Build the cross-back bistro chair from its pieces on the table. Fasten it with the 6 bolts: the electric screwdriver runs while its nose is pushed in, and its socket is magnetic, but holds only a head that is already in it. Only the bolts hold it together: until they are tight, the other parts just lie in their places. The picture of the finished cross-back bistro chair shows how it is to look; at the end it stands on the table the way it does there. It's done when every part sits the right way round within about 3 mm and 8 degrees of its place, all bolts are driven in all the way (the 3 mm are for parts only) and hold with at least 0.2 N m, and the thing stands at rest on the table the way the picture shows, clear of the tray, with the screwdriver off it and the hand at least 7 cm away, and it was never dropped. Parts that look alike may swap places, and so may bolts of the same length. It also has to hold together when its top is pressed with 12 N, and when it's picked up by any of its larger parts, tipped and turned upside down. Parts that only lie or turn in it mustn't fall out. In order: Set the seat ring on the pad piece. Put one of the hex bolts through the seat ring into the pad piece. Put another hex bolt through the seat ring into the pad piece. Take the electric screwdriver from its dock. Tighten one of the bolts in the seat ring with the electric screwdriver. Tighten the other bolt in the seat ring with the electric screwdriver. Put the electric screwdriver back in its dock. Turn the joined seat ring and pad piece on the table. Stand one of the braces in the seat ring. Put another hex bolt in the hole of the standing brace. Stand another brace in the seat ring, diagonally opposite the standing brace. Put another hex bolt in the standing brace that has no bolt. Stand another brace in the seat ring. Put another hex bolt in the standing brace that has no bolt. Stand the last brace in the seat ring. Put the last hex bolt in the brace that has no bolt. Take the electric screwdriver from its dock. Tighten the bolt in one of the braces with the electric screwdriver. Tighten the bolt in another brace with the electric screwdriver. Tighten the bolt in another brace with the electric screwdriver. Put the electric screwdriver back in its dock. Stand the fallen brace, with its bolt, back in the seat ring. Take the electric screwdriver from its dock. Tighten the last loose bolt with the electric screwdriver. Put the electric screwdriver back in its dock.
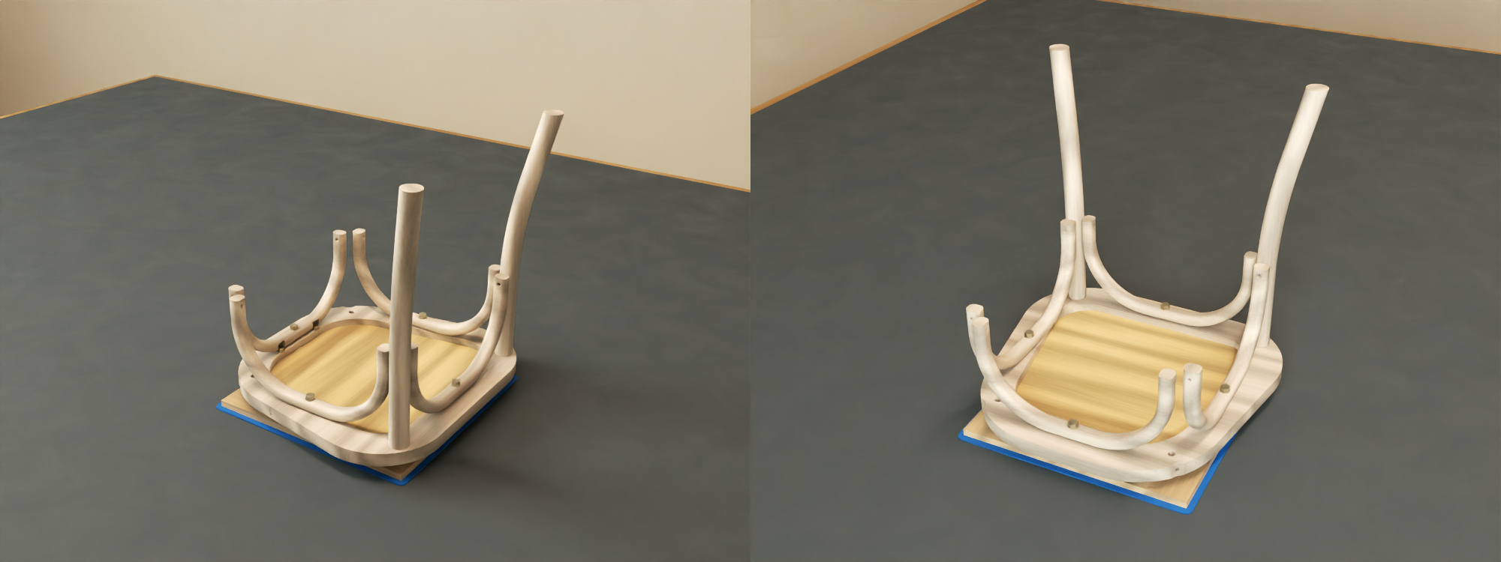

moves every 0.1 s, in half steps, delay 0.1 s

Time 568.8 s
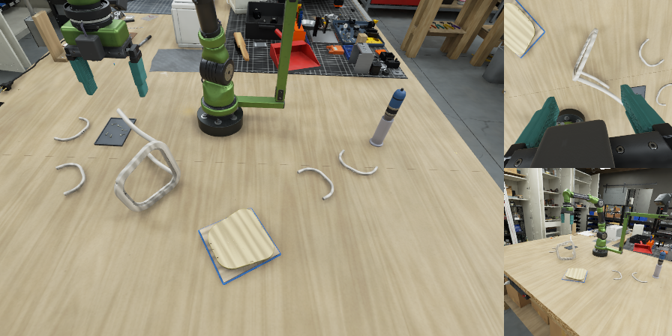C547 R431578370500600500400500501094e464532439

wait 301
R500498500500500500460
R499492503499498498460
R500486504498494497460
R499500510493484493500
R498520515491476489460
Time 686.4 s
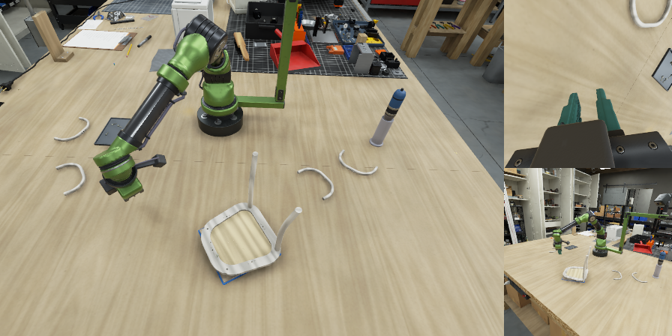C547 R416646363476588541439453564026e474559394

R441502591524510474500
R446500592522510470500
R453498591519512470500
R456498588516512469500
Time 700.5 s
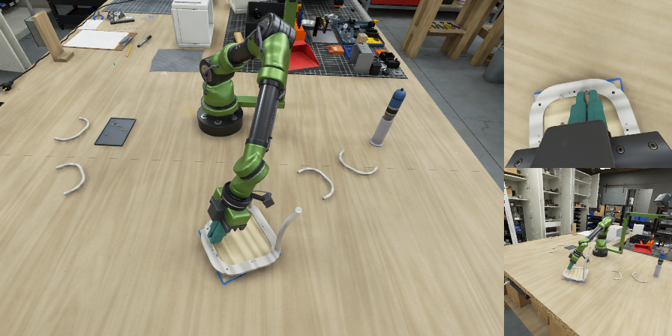C547 R478653329463590479452501588006e512561407

hold
R500502500
R500502500
R500504500
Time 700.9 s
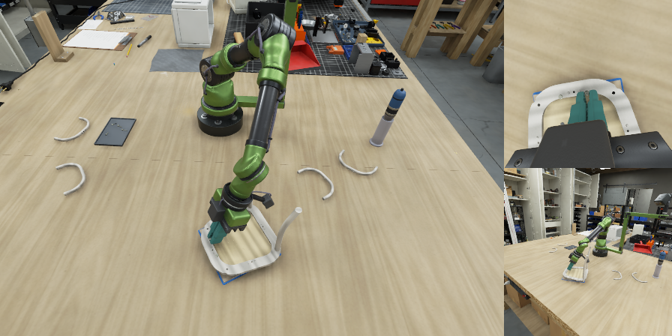C547 R478654329463590479452501588006e512562407

R500504500
R500504500
hold
hold
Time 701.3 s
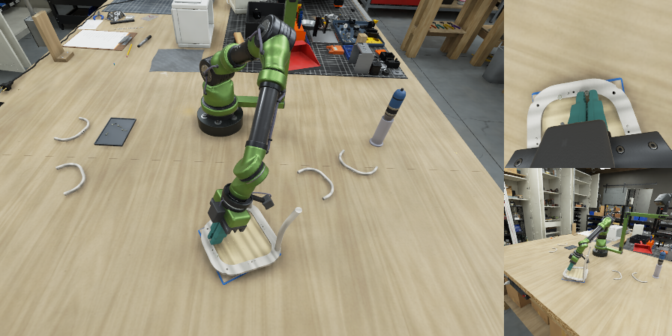C547 R478655329463590479452501588006e512562406

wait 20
R500500500500500500515
R500500500500500500505
hold
hold
hold
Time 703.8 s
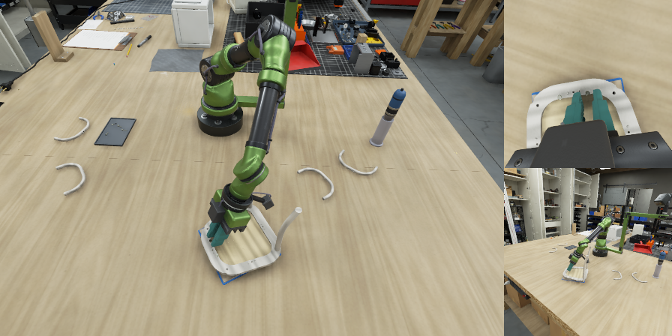C547 R478655329463590479452501588021e512562406

hold
hold
hold
hold
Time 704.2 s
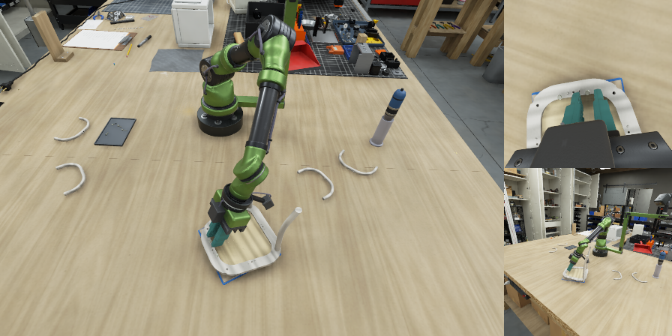C547 R478655329463590479452501588012e512562406

hold
hold
hold
hold
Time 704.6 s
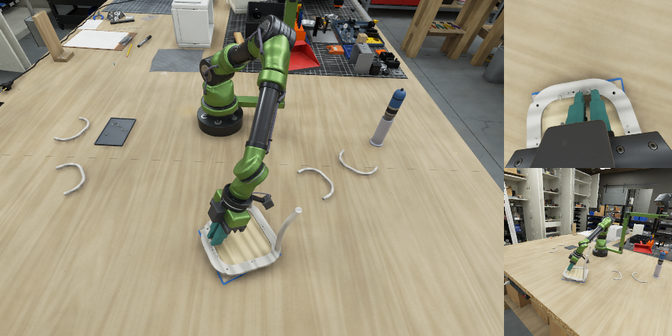C547 R478655329463590479452501588011e512562406

hold
hold
hold
hold
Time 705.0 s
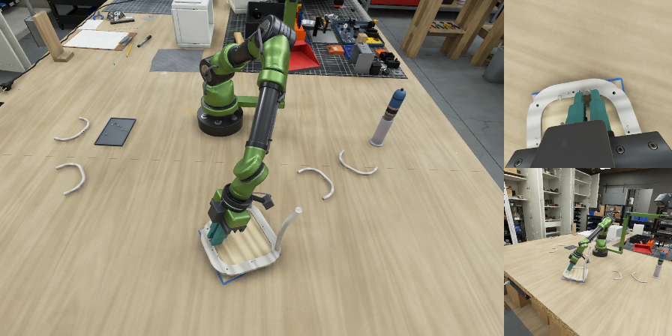C547 R478655329463590479452501588011e512562406

hold
hold
hold
hold
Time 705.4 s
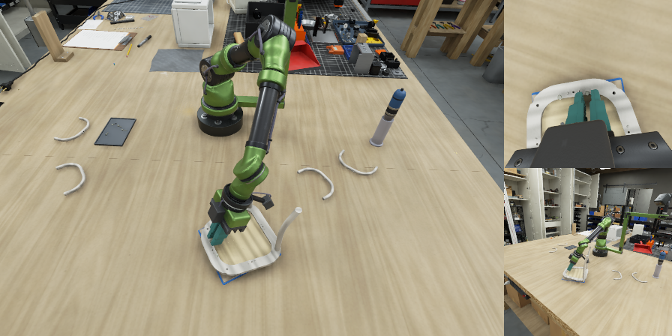C547 R478655329463590479452501588011e512562406

hold
hold
hold
hold
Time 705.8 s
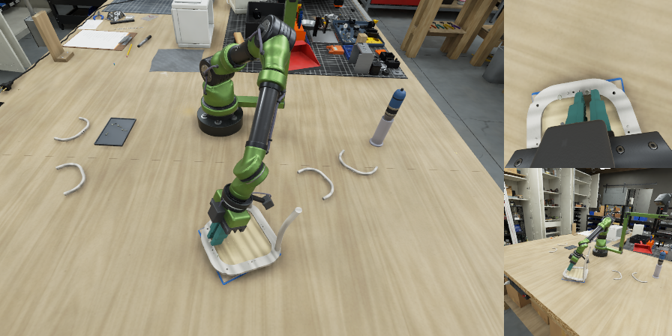C547 R478655329463590479452501588011e512562406

hold
hold
hold
hold
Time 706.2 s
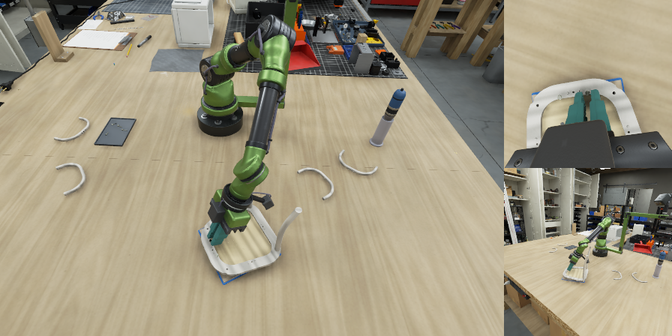C547 R478655329463590479452501588011e512562406

hold
hold
hold
hold
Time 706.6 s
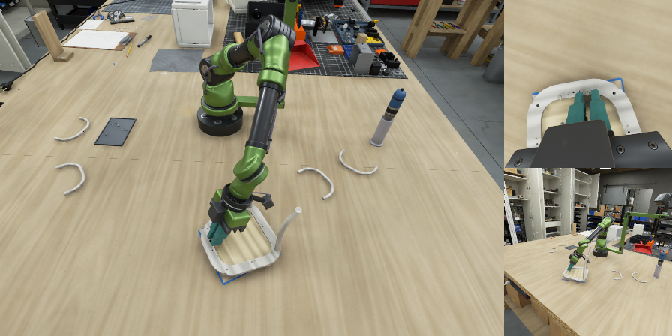C547 R478655329463590479452501588011e512562406

hold
hold
hold
hold
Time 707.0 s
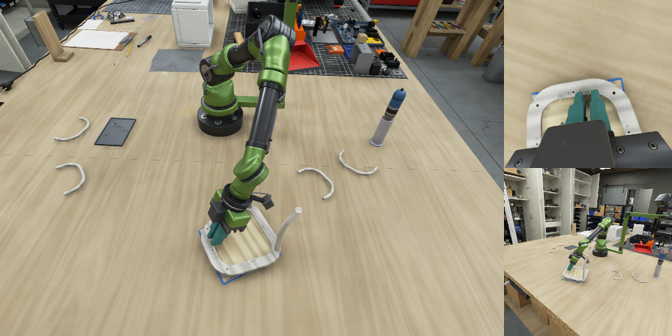C547 R478655329463590479452501588011e512562406

hold
hold
hold
hold
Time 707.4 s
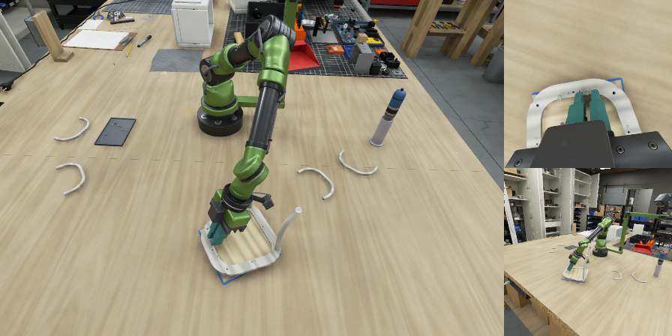C547 R478655329463590479452501588011e512562406

hold
hold
hold
hold
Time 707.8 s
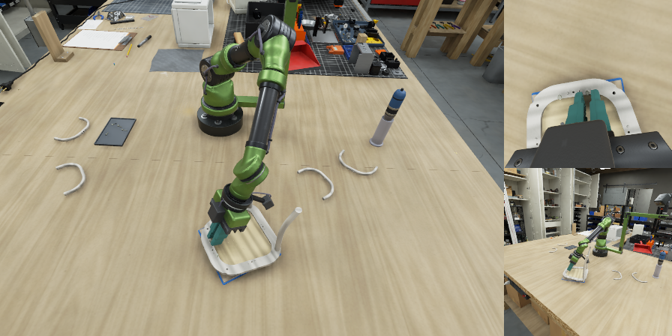C547 R478655329463590479452501588011e512562406

hold
hold
hold
hold
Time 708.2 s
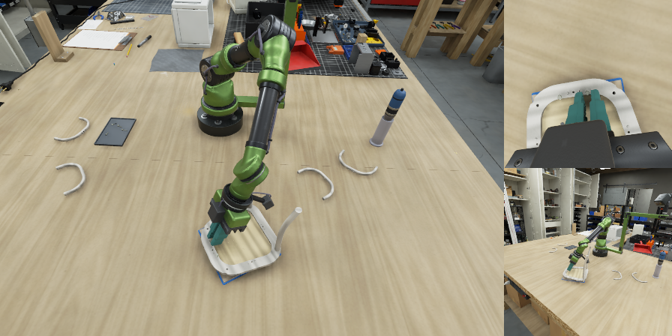C547 R478655329463590479452501588011e512562406

hold
hold
hold
hold
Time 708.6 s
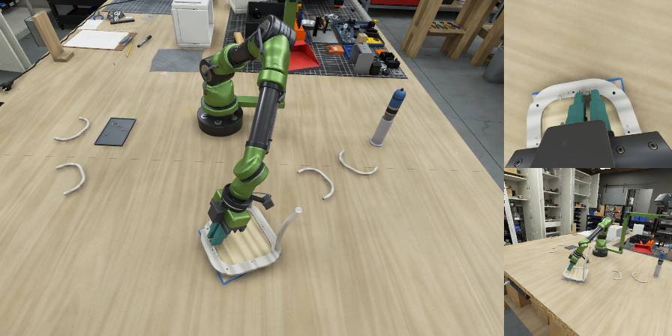C547 R478655329463590479452501588011e512562406

hold
hold
hold
hold
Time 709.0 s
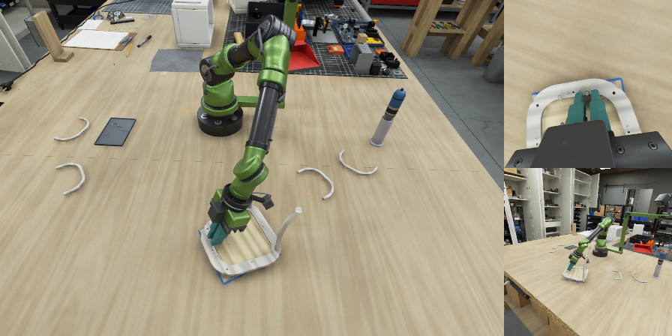C547 R478655329463590479452501588011e512562406

hold
hold
hold
hold
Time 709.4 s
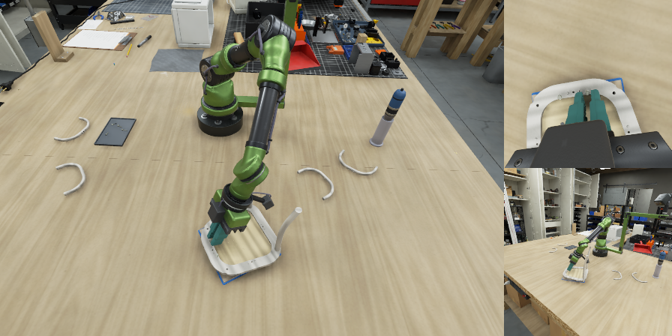C547 R478655329463590479452501588011e512562406

hold
hold
hold
hold
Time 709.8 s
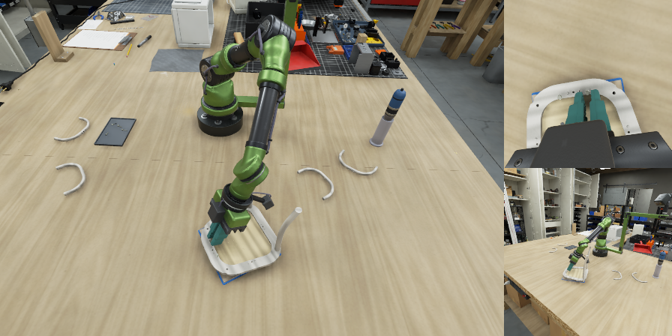C547 R478655329463590479452501588011e512562406

hold
hold
hold
hold
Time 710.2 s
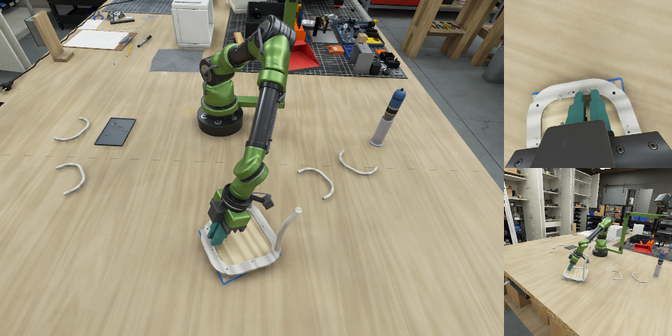C547 R478655329463590479452501588011e512562406

hold
hold
hold
hold
